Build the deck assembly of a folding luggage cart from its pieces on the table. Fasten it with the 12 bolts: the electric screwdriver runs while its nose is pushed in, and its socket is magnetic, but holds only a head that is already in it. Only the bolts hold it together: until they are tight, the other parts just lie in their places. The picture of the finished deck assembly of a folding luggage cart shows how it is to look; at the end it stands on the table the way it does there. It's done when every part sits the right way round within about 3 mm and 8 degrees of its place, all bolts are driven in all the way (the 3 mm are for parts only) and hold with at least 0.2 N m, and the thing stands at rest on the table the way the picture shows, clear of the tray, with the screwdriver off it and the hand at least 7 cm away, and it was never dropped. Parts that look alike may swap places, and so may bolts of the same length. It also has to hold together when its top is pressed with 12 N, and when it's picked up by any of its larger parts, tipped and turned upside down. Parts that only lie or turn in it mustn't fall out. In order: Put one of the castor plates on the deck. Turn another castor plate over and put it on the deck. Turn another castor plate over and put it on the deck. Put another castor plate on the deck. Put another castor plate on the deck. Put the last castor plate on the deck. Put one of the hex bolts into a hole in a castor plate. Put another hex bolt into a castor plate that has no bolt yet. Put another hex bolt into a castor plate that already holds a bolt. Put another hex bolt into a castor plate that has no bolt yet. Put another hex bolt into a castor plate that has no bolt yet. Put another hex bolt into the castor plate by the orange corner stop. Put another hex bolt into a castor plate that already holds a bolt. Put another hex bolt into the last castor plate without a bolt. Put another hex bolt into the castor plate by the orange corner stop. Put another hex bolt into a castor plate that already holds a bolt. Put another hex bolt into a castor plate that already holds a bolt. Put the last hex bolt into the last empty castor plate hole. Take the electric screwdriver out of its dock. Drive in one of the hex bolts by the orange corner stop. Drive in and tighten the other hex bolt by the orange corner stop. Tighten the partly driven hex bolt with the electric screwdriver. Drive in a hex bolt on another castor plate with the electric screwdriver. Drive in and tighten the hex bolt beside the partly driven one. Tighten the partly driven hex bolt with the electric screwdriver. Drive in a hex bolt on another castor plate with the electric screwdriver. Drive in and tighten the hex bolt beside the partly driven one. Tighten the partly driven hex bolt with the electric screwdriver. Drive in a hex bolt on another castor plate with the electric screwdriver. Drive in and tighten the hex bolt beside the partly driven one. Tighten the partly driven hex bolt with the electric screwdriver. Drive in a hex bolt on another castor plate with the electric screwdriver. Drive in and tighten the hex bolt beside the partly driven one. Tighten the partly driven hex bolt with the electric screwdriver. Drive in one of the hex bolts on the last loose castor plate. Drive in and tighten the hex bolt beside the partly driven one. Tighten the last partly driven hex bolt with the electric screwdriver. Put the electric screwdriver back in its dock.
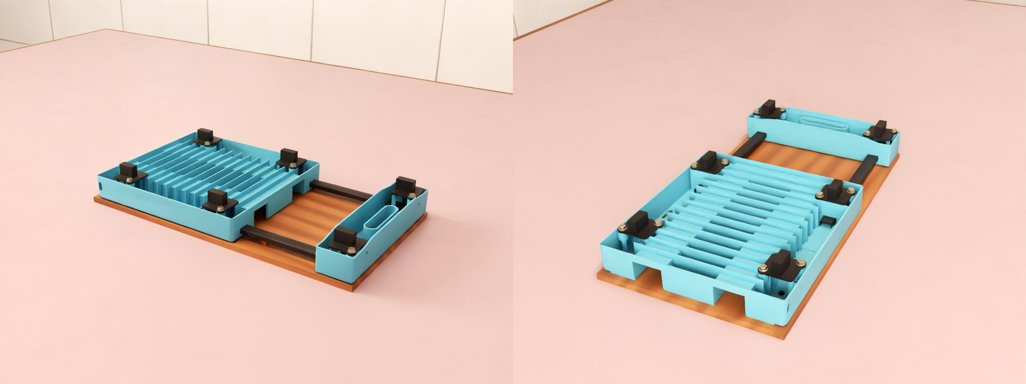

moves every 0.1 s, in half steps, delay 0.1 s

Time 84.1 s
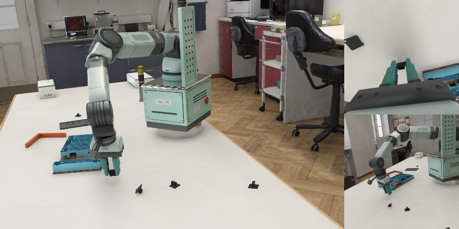C518 R437645535502596527400500508025e433547591

R511500522538500498500
R511500522538500498500
R511502522538500498500
R508506518530500499500
R506510513522500500500
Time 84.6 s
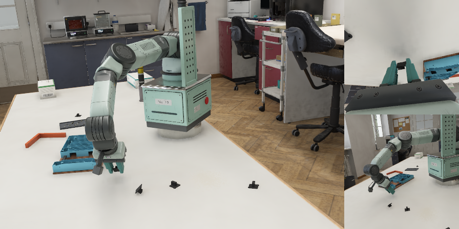C518 R440645541505582557400500508025e444560581

R503514508515500500500
R502518505
R501518503
R498514499
R501510498
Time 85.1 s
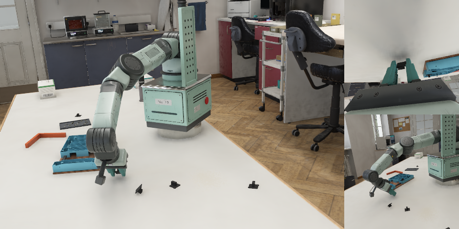C518 R440649542505576564400500508025e450569578

R500506500
R500504500
hold
hold
hold
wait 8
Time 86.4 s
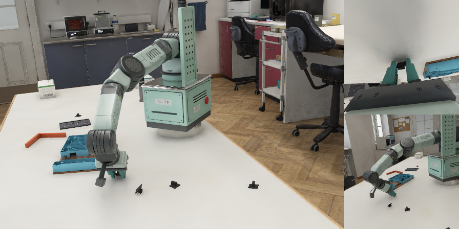C518 R441651542505577564400500508025e451571578

R500500500500500500514
R500500500500500500512
hold
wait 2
R500496500
R500490500
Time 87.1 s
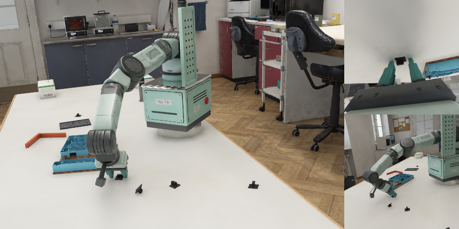C518 R441651542505577564400500508037e451571578

R498482499
R498476499500498500500
R500472500497494501500
R500472500494486500483
R497478501492478499500
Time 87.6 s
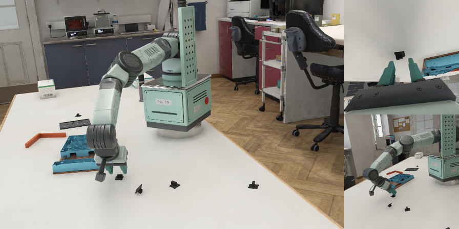C518 R440646542503577563400499506037e449565578

R498482499487472499500
R496488499486468498500
R498490499484466496500
R497492501484466496500
R496494500484466496500
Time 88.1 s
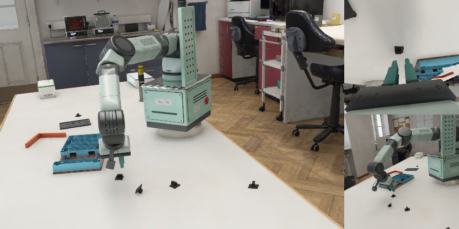C518 R440641542489584553402500480020e443552582

R496496500487466495500
R498498499487466495500
R498498499486466492500
R497498501487468490500
R497500501487466490500
